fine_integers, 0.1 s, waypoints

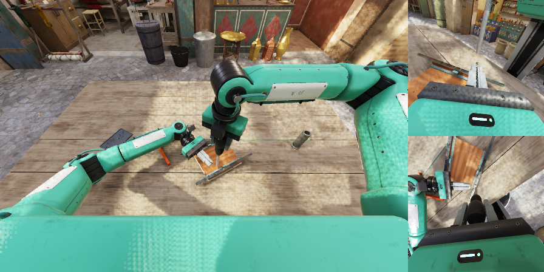R 391 -53 269, 0 0 -100, -50 -87 0, 38. L 416 -24 86, -70 -69 -18, -71 71 1, 2. Base. Head 0 52. Camera 131 0 642, 61 0 -79, 0 -100 0
39100,-5349,26906,30323,-8117,-55,3759,41562,-2385,8633,6890,-16508,5605,184,0,0,0,0,9084

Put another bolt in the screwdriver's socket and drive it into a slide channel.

39114,-5278,26944,30316,-8116,-54,2786,39727,-4283,8771,6906,-16524,5638,0,-9,66,0,175,9089
